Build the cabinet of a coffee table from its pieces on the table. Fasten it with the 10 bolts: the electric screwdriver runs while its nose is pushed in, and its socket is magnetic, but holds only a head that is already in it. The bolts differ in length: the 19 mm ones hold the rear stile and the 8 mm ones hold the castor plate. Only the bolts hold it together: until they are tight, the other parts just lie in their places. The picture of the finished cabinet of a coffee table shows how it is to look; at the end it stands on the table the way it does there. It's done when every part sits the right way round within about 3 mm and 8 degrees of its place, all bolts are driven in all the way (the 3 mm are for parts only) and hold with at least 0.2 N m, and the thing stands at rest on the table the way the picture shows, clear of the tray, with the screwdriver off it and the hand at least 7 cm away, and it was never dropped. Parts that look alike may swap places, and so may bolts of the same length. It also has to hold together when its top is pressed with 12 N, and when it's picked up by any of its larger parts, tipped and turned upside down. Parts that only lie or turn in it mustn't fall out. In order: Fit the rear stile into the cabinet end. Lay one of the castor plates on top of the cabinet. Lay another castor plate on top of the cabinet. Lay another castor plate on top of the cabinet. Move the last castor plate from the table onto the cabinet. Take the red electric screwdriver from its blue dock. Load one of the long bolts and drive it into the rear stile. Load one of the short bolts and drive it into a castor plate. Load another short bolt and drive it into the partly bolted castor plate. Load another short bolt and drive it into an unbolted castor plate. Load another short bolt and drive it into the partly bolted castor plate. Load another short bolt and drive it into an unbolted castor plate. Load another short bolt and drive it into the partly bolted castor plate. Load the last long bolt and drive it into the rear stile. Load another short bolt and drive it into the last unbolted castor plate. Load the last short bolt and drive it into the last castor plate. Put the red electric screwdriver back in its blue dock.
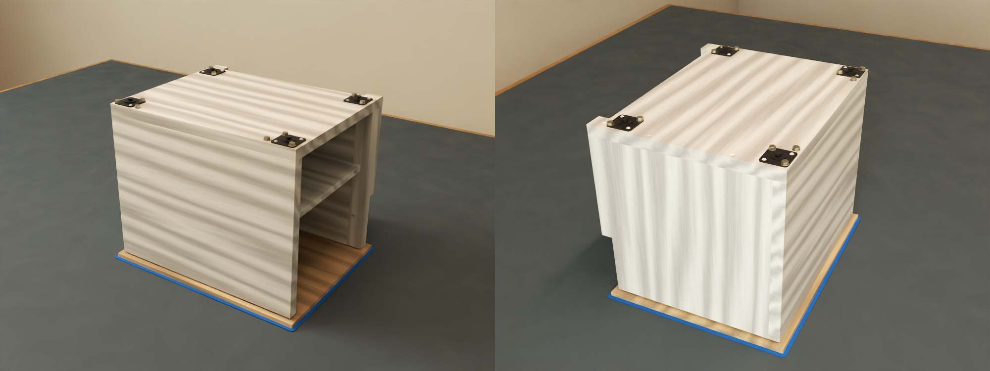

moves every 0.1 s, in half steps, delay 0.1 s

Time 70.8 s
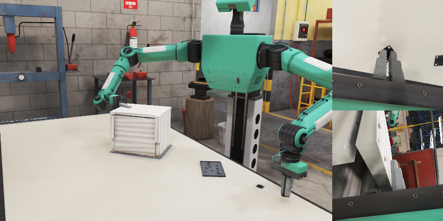C514 R459591617577500436500400500012e447533718 L609636492500600500448500585005e681545540

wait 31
R501496502
R501496504
R500496506499500496500
R500498506
R499500504499500498500
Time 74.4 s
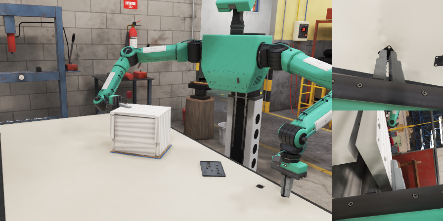C514 R458592618577500436500400500012e447533718 L609636492500600500448500585005e681545540

R501502504
R501504504
R501504502
R502504501
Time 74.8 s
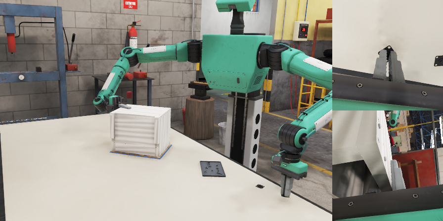C514 R458593618577500436500400500012e447533718 L609636492500600500448500585005e681545540

R502506501
hold
hold
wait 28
R502506501499500498524
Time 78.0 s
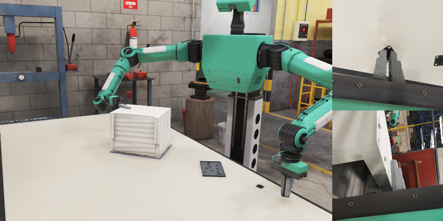C514 R458593618577500436500400500012e447534717 L609636492500600500448500585005e681546540

R502508501501500502500
hold
hold
hold
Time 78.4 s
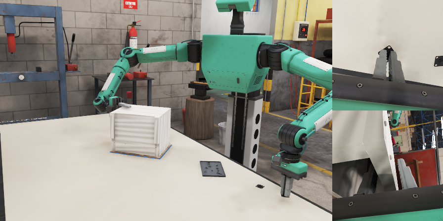C514 R458594617577501436501400499036e447534717 L609636492500600500448500585005e681545540

hold
hold
R497498505
R492498509
R482498518
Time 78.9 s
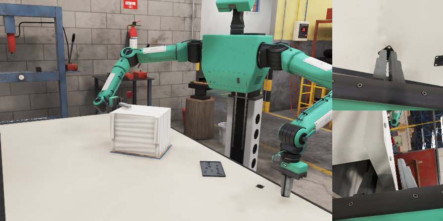C514 R458594618577501436501400499036e447534718 L609636492500600500448500585005e681545540

R471498528
R464496532
R461496535
R459498536
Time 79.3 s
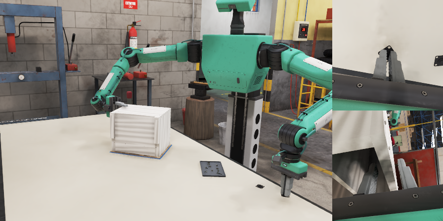C514 R451593623577501436501400499036e447534720 L609636492500600500448500585005e681545540

R455500537
R463500530
R475500522e498502488
R489498512
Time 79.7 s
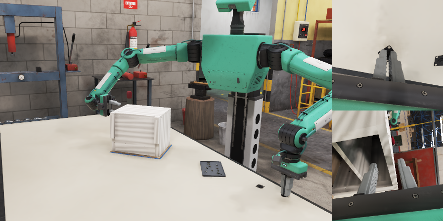C514 R442594630577501436501400499036e448535720 L609636492500600500448500585005e681545540

hold
hold
hold
R501498502
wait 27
R501498504 L499496504500502500500
